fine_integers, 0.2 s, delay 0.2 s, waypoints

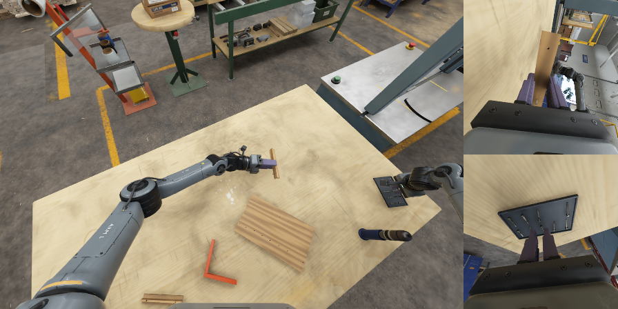R 393 -783 50, 2 -42 -91, 100 7 -1, 14. L 505 -194 86, 5 -97 -24, 1 -24 97, 28. Base. Head 0 64. Camera 222 0 777, 44 0 -90, 0 -100 0
39309,-78274,4985,19038,20518,-4313,1414,50455,-19358,8628,18106,466,331,2752,0,0,0,19,11183

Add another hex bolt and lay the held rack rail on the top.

39362,-78294,4094,19024,20525,-4315,1414,50457,-19361,8640,18102,465,332,0,44,50,4,38,11185
